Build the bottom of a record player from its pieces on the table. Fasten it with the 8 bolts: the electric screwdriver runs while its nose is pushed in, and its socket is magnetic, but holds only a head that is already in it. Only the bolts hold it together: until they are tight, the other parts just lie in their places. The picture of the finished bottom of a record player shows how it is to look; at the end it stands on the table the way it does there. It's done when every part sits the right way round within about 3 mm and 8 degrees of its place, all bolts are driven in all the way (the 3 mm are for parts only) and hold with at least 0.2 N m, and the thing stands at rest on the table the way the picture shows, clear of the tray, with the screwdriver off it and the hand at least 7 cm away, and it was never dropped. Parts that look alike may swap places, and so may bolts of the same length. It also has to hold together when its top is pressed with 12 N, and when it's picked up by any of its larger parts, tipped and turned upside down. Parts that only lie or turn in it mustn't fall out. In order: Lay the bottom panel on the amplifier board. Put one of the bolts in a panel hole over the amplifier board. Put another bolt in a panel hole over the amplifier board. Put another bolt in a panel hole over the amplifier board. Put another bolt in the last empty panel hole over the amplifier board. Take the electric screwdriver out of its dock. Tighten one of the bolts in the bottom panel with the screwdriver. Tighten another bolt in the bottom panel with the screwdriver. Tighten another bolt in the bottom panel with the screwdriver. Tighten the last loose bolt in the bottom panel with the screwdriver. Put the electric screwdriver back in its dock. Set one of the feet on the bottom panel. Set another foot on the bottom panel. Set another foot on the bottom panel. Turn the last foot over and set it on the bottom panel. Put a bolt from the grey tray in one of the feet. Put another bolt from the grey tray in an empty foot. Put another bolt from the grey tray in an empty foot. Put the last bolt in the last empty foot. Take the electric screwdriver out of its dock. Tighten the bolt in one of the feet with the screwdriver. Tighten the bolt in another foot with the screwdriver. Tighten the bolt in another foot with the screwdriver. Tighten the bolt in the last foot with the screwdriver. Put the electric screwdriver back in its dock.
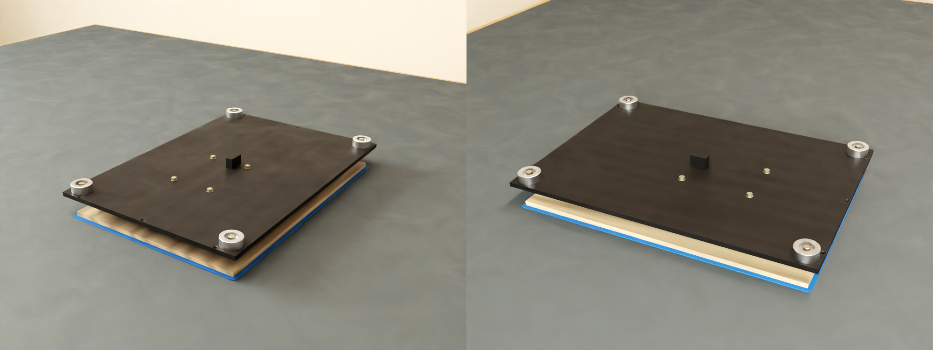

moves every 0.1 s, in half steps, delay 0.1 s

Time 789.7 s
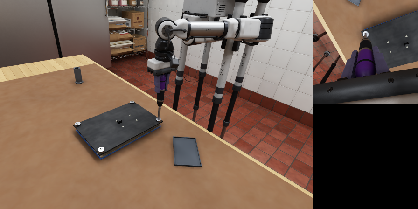C532 R511588417500600500421500439030e599528438

hold
R500512500
hold
hold
hold
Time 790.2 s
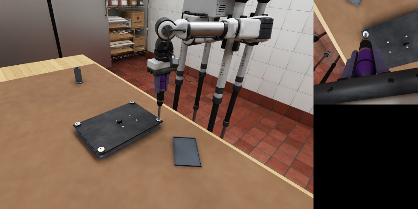C532 R511588417500600500421500439030e599528438

hold
hold
R500512500
hold
hold
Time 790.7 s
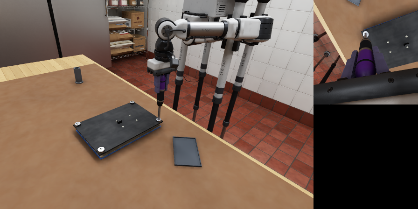C532 R511588417500600500421500439030e599528438

hold
R500512498
hold
R500512498
hold
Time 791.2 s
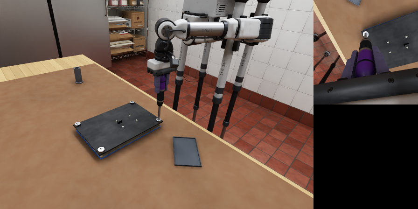C532 R511588417500600500421500438030e599528438

hold
R502512498
hold
hold
R500512498
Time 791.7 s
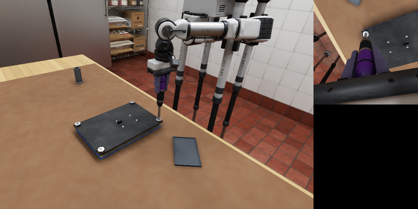C532 R511588417500600500421500439030e599529438

hold
hold
hold
hold
hold
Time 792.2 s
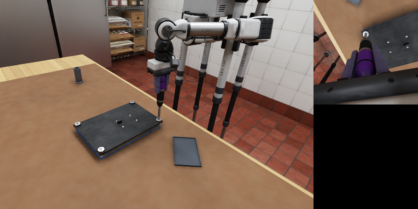C532 R511588417500600500421500439030e599529438

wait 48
R500508498
R500504498
R500496500
R500490500
R502484500
R500474500
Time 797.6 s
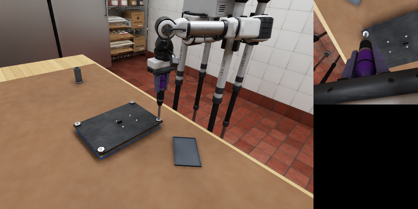C532 R511587417500600500421500439030e599528438

R498460504
R489462513500498500500
R474474528500494500500
R456488547500492500500
R440494565500490500500
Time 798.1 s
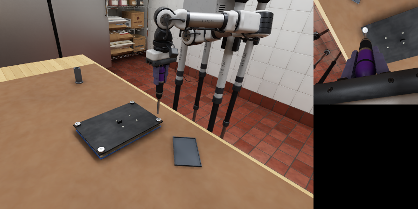C532 R509580420500600500422500438030e597524439

R429496576500488500500
R423500580500486500500e426500470
R423502580500486500500e418512467
R427504576500488500500
R438502569500490500500
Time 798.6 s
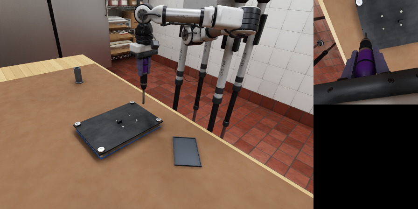C532 R491580439501600500429500429030e580522432

R454500552500492502500
R471500534500494502500
R487506517
R493512507
hold
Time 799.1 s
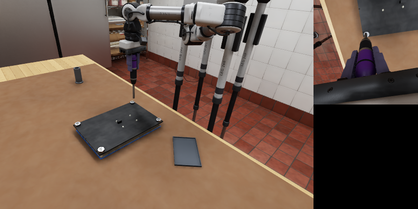C532 R480581451501600499434500425030e567519430

hold
hold
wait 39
R500500500
R498502502
R496508504
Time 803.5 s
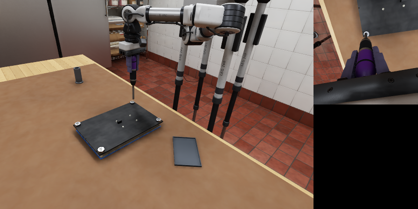C532 R479582451501600499434500425030e567520429

R494514505
R494516505
R496510504
R500504500
hold
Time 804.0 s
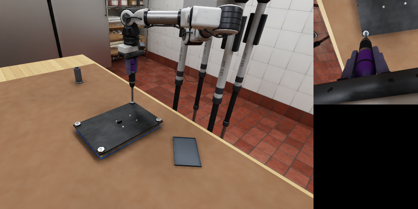C532 R478585452501600499434500425030e565521429

hold
hold
R500500502
hold
hold
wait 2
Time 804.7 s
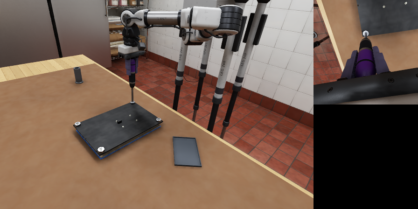C532 R478586452501600499434500425030e565521429

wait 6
R500502500
R502504500
R502508500
R502512500
R500514500
R500516500
hold
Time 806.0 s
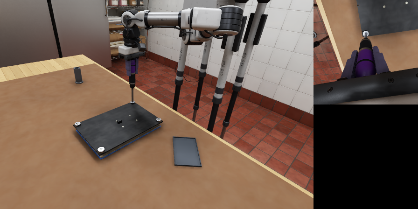C532 R478587452500600499434500425030e565522428

hold
hold
R502514498
hold
R500514500
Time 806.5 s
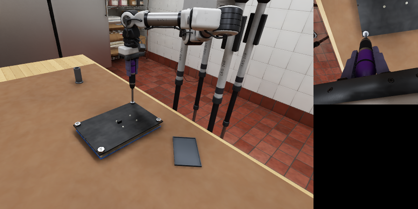C532 R478587452500600499434500425030e565522428

hold
hold
hold
hold
hold
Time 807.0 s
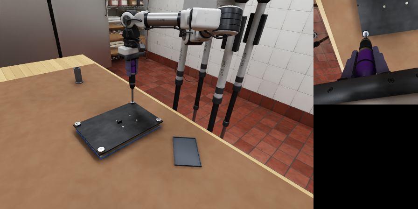C532 R478587452501600499434500425030e565522428

R502512498
hold
hold
hold
hold
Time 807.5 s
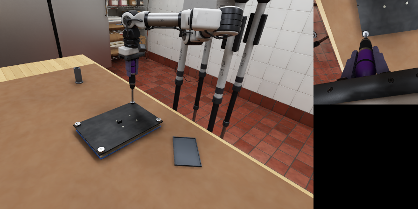C532 R478587452500600500434500425030e565522428

R500512500
hold
hold
R500512498
hold
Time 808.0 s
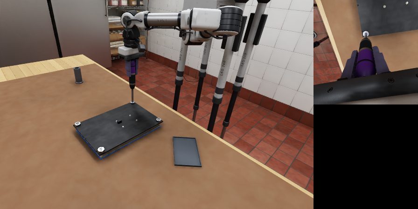C532 R478587452501600499434500425030e565522428

R500514500
hold
R500514500500500500500
hold
hold
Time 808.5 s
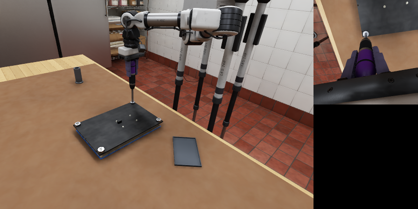C532 R478588452501600499434500425030e565522428

R502512500
R502514500
hold
R502514498
hold
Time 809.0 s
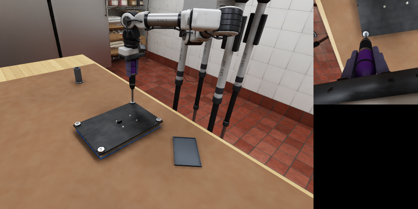C532 R478588452500600499434500425030e565522428

R502512500
hold
hold
R500512500
hold
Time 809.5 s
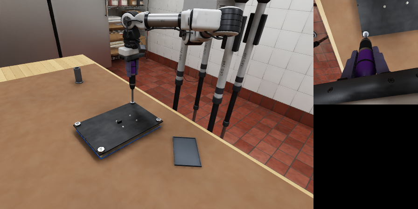C532 R479588452500600499434500425030e565523428

R500514500
hold
hold
hold
R500514500
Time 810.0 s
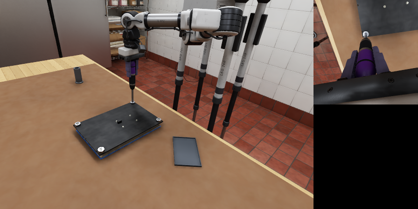C532 R478588452501600499434500425030e565523428

hold
hold
R502514498
hold
R502512500
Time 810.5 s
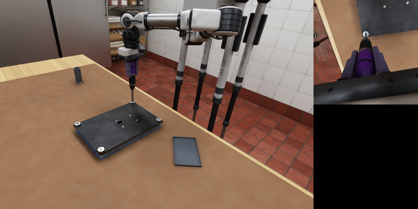C532 R478588452501600499434500425030e565523428

hold
R500514500
hold
hold
hold
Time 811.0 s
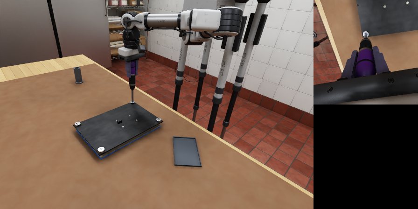C532 R478588452501600499434500425030e565523428

hold
hold
hold
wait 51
R502512500
R502508500
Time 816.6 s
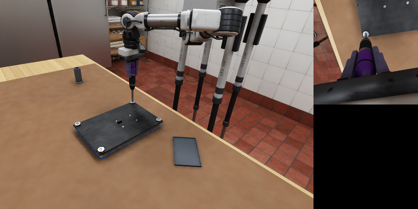C532 R478588452500600500434500425030e565523428

R502504500
R500498500
R500492500
R500488500
R500478500
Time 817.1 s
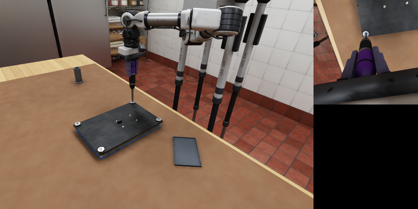C532 R478587452501600500434500425030e565522428

R498456502
R492440505e490496499
R475432516e466504495
R455432530
R436444549
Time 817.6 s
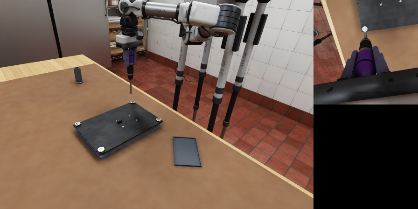C532 R475574454501600500434500425030e563521428

R422460564
R416482571e391498509
R414494571e385520509
R412502569
R410504569
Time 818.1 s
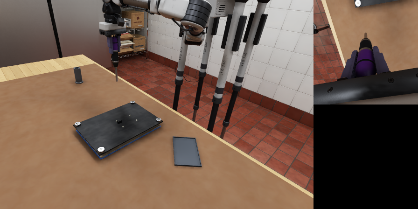C532 R454567470501600500434500425030e537518430

R412502569
R412500569
R412498567
R412498567
R412498565
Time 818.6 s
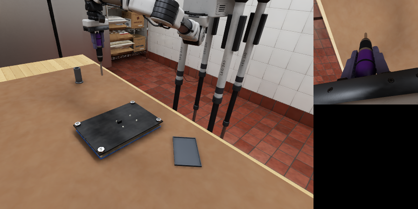C532 R431568488502600500434501425030e510518441

R410496565
R410494563
R409492563
R409492563
R408492567
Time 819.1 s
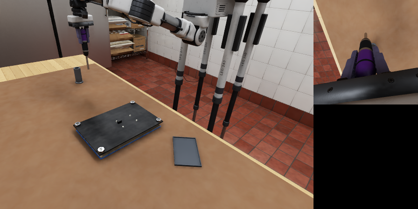C532 R407567504502600500434501425030e488520460

R412496565
R419500557
R441502539
R466506523
R485510507
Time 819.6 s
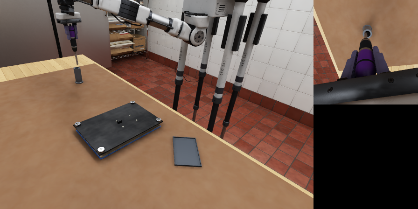C532 R388567518502600500434501425030e471524487

R494512500
R498508496
R500502498
hold
hold
hold
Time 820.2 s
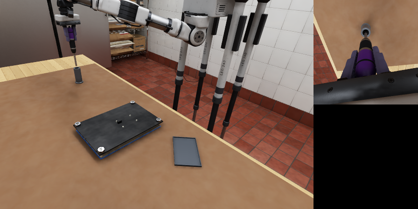C532 R387570519501600499434500425030e470525489

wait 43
R500504500
R500510500
R500526498
R500540498
R500554498
R500560500
